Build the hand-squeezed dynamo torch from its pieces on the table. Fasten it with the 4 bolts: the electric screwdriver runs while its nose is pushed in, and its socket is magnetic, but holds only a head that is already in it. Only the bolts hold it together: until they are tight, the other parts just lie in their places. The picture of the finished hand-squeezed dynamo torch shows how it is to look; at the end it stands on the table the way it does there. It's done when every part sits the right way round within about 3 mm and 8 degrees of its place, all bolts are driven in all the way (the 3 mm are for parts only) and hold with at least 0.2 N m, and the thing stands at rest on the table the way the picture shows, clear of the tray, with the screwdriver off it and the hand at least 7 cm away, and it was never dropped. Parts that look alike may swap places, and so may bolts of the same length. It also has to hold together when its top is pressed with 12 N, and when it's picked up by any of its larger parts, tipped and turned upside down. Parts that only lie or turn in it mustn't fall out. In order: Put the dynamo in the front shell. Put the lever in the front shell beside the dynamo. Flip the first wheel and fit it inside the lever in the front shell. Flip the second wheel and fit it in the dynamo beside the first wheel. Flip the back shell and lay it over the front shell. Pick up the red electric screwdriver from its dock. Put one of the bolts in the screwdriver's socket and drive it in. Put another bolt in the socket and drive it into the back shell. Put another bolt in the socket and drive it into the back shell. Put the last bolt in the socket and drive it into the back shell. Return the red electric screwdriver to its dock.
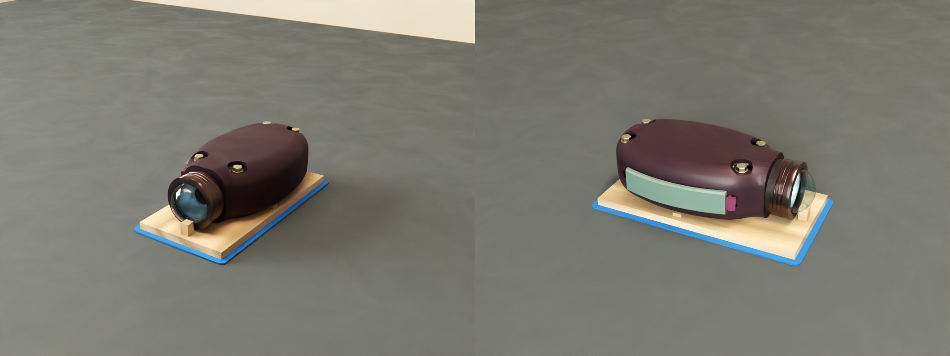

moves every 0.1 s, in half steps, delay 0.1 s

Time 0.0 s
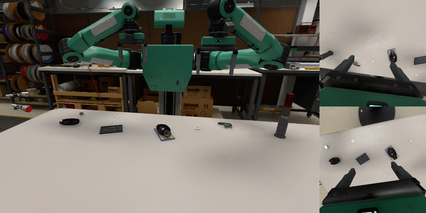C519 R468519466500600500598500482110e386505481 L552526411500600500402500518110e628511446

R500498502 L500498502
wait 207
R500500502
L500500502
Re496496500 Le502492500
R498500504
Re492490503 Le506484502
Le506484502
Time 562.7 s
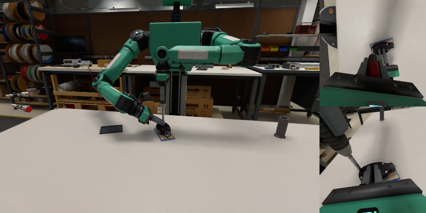C519 R506592444584552515517500401010e411556515 L504563455500600500484500401030e597508446

L506404500500512500500
R500502502 L516394495500520500500
R500490504 L540400493500524500500
R496472502 L566420492500524500500
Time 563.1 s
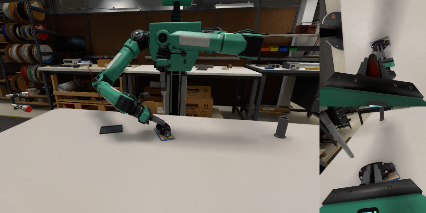C519 R506592444584552515517500401010e410556515 L506544454500600500475500403030e598498444

R488450501498500502500 L588454490500524500500
R474436500 L600480490500524500500
R456430503 L603494487500524500500
R440432508 L603496487500524498500
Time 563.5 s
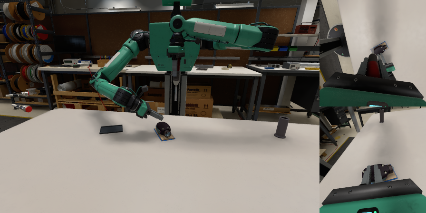C519 R503583444583553514517499401010e406552515 L523533452499600500458499409030e614493447

R427438517 L607498487500526498500
R423450525 L607498487500526500500
R424456529 L605498487500524500500
R428462531 L603500485500524498500
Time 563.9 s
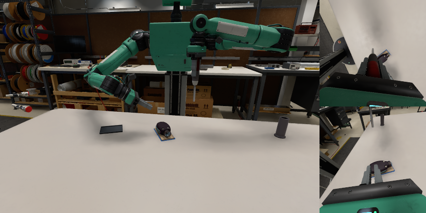C519 R488570447583554514517499401010e396545520 L545533449499600499441499419030e637494456

R434468530 L603500483500524498500e586496563
R442474526e470476532 L603498483500524500500
R451480521 L605496487500524500500e579494571
R459486517 L605500487500526498500
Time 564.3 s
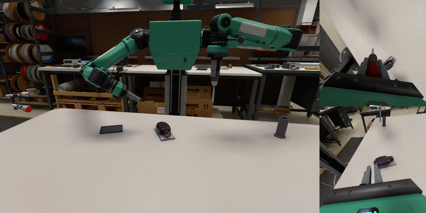C519 R474563452583553514517499401010e387538529 L567533445499600499428499431030e656494469

R469484512 L605494483500526498500
R479492509 L605498485500524500500
L606496489500524500500
L608498491500524498500
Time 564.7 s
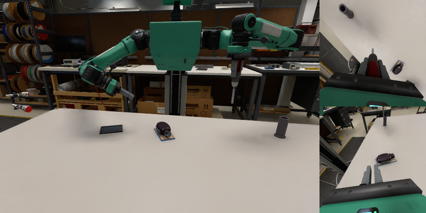C519 R467561455583553514517499401010e384536533 L589533442500600500416499445030e670493486

L606498489500524498500
L603500487500524500500
L603498485500524500500
L603496485498526500500
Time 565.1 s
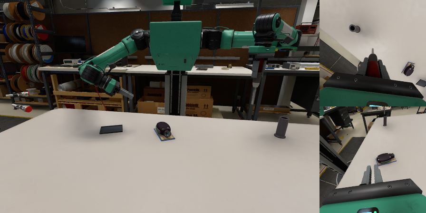C519 R466561455583553514517500401010e384536533 L609534440500600500409500459030e680491502

L601496488498526498500
R498498504 L602498490500524498500
L592504490500522498500
L578514491500520500500
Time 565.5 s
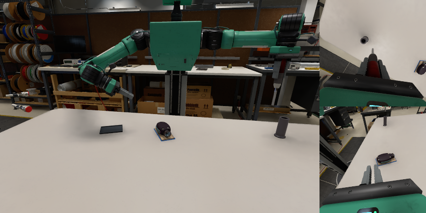C519 R466561455583553514517500401010e384536533 L634534436500600500402500478030e684490514

L558528492500514500500
L538536494500510498500
L516538497498506498500
L502532500
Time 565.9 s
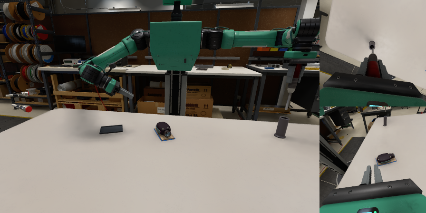C519 R466561455583553514517500401010e384536533 L648540434500600500401500490030e686489519

L498514502500502500500
L498502502
hold
hold
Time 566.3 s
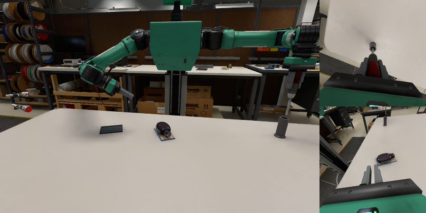C519 R466561455583553514517500401010e384536533 L648545433500600500400500491030e686489519

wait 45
L498506504
L498520504
L496536506
L496544504
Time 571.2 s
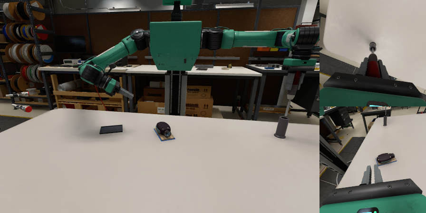C519 R466561455583553514517500401010e384536533 L648547434500600500400500491030e686490519

L498546504
L500544502
L498538502
L496530502
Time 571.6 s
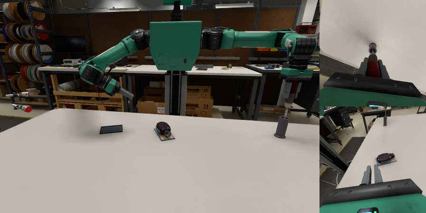C519 R466561455583553514517500401010e384536533 L648557434500600500400500491030e686491518

L496522504
L498518504
L498510504
hold
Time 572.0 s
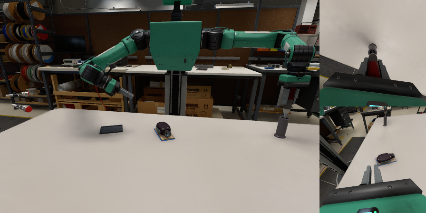C519 R466561455583553514517500401010e384536533 L648564434500600500400500491030e685491518

hold
L500494502
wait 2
L498496502
L498498502
L498502502
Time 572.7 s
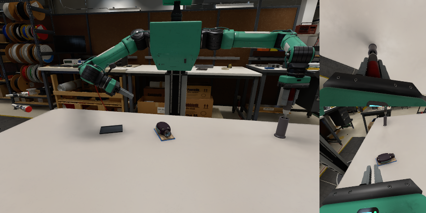C519 R466561455583553514517500401010e384536533 L648564434500600500400500491030e685491517

L500506502
L500506502
L500506502
L500506502
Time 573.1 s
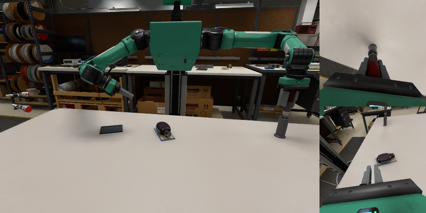C519 R466561455583553514517500401010e384536533 L648566434500600500400500492030e685492517

L498508502
L498508502
L498506502
L500502502
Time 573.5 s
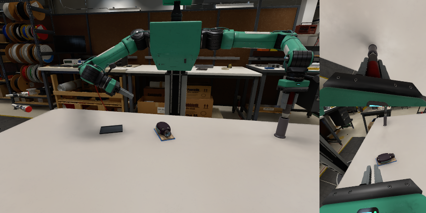C519 R466561455583553514517500401010e384536533 L648569434500600500400500491030e685492517

hold
L498498502
hold
hold
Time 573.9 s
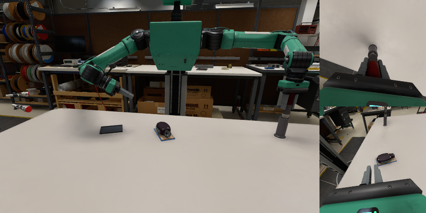C519 R466561455583553514517500401010e384536533 L648570434500600500400500491030e685492517

L498500502
L498504502
L500506502
hold
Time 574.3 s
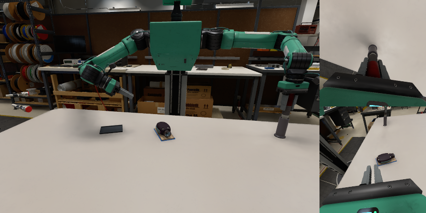C519 R466561455583553514517500401010e384536533 L648571434500600500400500491030e685493516

L498498502
L496500502
hold
L498496502
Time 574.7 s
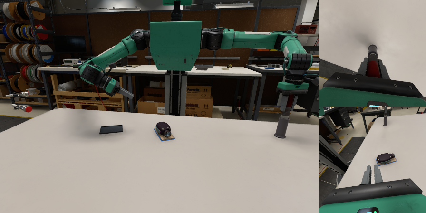C519 R466561455583553514517500401010e384536533 L648572434500600500400500491030e685493516

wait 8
L498496502
L498498502
hold
L498500504
hold
L498500502
L498500502
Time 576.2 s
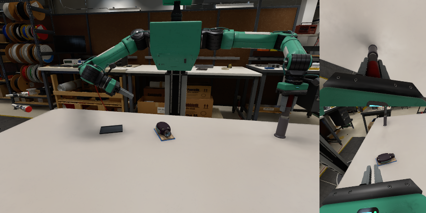C519 R466561455583553514517500401010e384536533 L648572434500600500400500491030e685493516

L496502502
L498496502
hold
hold
hold
